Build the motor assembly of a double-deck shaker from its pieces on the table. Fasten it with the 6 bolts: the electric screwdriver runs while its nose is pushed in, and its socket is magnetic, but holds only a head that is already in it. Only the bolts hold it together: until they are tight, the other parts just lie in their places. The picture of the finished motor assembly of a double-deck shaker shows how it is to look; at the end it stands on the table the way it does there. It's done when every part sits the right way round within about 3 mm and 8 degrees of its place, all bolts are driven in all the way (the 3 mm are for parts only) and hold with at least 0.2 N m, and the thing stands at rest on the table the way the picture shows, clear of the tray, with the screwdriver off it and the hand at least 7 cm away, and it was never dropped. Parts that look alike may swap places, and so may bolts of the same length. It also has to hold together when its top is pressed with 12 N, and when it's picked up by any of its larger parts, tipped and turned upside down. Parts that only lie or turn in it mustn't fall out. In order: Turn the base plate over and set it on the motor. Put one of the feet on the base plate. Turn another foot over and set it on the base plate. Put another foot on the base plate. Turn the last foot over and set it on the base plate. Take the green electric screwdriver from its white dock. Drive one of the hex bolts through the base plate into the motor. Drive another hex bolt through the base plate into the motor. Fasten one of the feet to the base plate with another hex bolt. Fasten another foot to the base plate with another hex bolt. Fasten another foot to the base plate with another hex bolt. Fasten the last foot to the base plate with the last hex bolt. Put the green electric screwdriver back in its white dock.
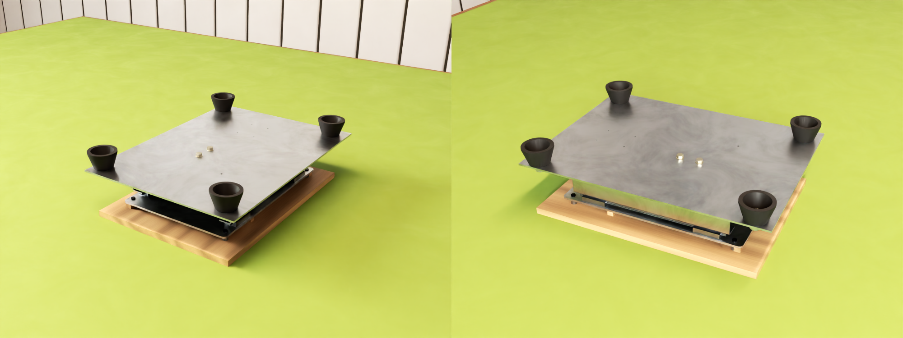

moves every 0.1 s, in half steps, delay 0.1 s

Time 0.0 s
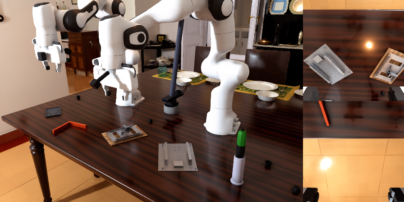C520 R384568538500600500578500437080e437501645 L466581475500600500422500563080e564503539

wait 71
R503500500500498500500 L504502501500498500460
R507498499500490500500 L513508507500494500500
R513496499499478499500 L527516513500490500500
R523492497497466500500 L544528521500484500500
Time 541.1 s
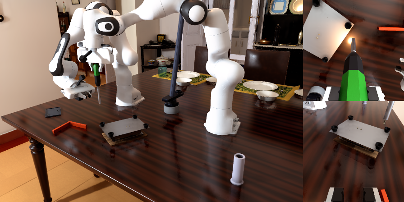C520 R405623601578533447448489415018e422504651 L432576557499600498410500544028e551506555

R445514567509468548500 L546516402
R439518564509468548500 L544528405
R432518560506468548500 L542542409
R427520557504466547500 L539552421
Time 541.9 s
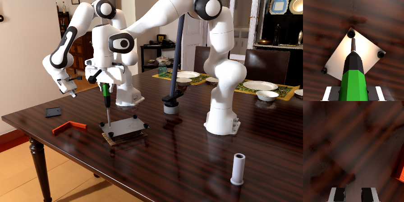C520 R377630626554582484505478403018e427500659 L448592524499600498410500544028e560502549

R415524534502462544500
R415526529502462544500
R415528523500462542500
R414528519500460542500
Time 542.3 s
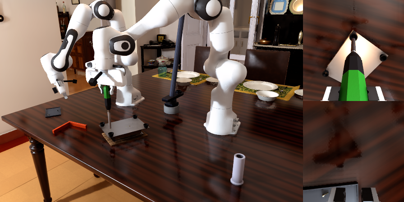C520 R359635633530595495537484408018e424501658 L448593523499600498410500544028e560502549

R415528517502460541500e473518468
R428538513502468535500
R445552510500476528500
R470554507500486517500
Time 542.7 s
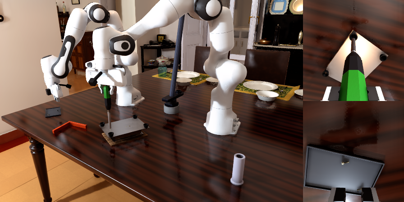C520 R343642637506600500561497421018e418505652 L448593523499600498410500544028e560502549

R489544503
R499524499
hold
hold
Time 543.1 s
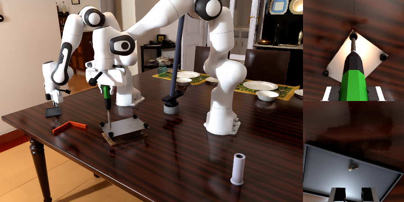C520 R340650637501600500565500424018e411510647 L448593523499600498410500544028e560502549

hold
hold
hold
hold
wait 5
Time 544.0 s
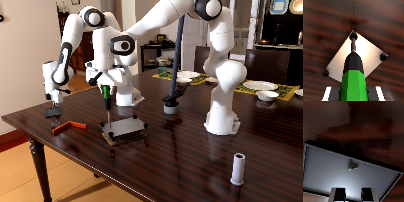C520 R340650637500600500565500424018e411510647 L448593523499600498410500544028e560502549

hold
hold
hold
hold
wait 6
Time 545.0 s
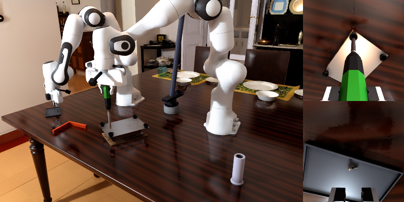C520 R340650637500600500565500424018e411510647 L448593523499600498410500544028e560502549

hold
hold
hold
hold
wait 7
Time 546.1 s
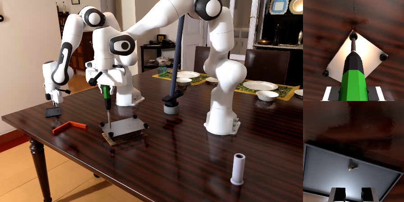C520 R340650637500600500565500424018e411510647 L448593523499600498410500544028e560502549

hold
hold
hold
hold
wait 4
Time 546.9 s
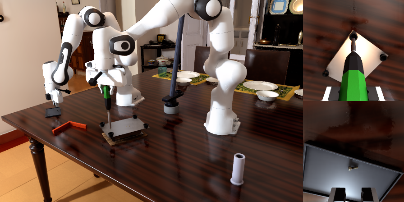C520 R340650637500600500565500424018e411510647 L448593523499600498410500544028e560502549

hold
hold
hold
hold
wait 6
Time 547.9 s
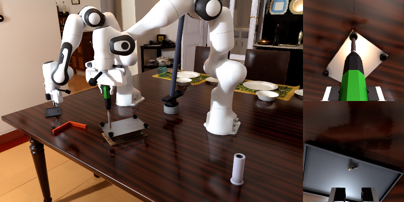C520 R340650637500600500565500424018e411510647 L448593523499600498410500544028e560502549

hold
hold
hold
hold
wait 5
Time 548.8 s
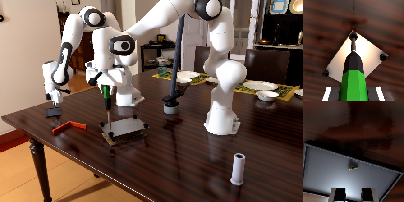C520 R340650637500600500565500424018e411510647 L448593523499600498410500544028e560502549

hold
hold
hold
hold
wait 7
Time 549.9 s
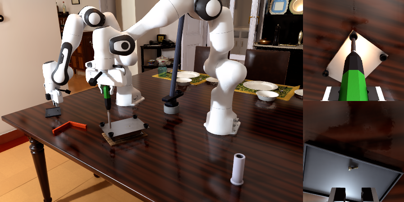C520 R340650637500600500565500424018e411510647 L448593523499600498410500544028e560502549

hold
hold
hold
hold
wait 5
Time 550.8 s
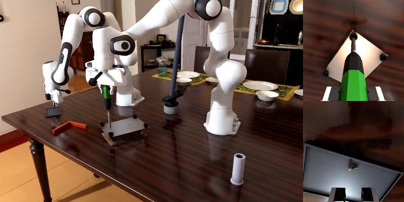C520 R340650637500600500565500424018e411510647 L448593523499600498410500544028e560502549

hold
hold
hold
hold
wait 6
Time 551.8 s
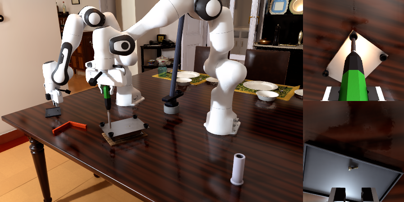C520 R340650637500600500565500424018e411510647 L448593523499600498410500544028e560502549

hold
hold
hold
hold
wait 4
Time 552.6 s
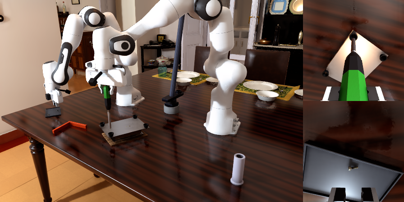C520 R340650637500600500565500424018e411510647 L448593523499600498410500544028e560502549

hold
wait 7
L501506501
L501518501
L500526503
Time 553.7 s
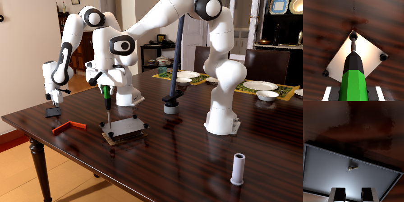C520 R340650637500600500565500424018e411510647 L448593523499600498410500544028e560502549

L500526503
L500518503
L500508500
L500502500
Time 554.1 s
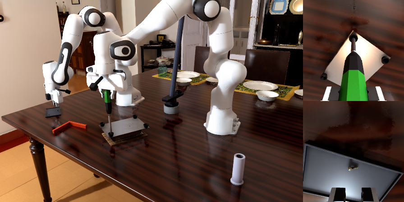C520 R340650637500600500565500424018e411510647 L449599523499600498410500544028e558503548

hold
L501502499
hold
hold
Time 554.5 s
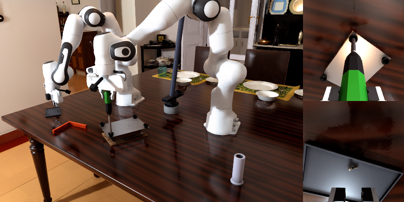C520 R340650637500600500565500424018e411510647 L449599523499600498410500544028e558503548

L500500500
hold
L500502500
L500502500
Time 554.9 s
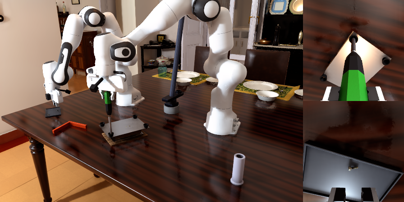C520 R340650637500600500565500424018e411510647 L449600523499600498410500544028e558503548

L500502500
L500502500
L500502500
L500502500
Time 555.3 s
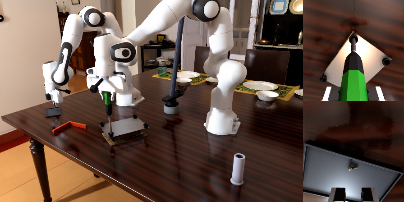C520 R340650637500600500565500424018e411510647 L449600523499600498410500544028e557504548

hold
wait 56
R500502500
R500512500
R499524501 L499498499
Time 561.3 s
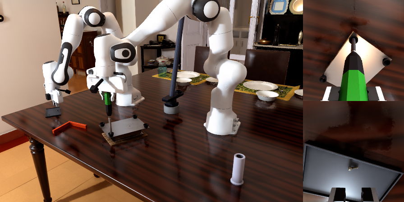C520 R340650637500600500565500424018e411511647 L449601523499600498410500544028e557504548

R499532501
R500530500 L500500497
R500524500
R501516501 L500500497
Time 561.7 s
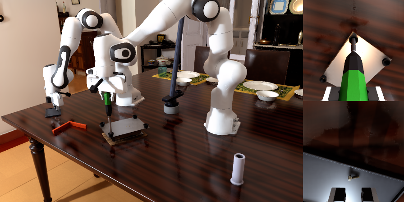C520 R340656637501600500565500424018e407514645 L449601523499600498410500544028e557504548

R501512501 L499500499
R500510500
R499508501 L500502500
R499504499
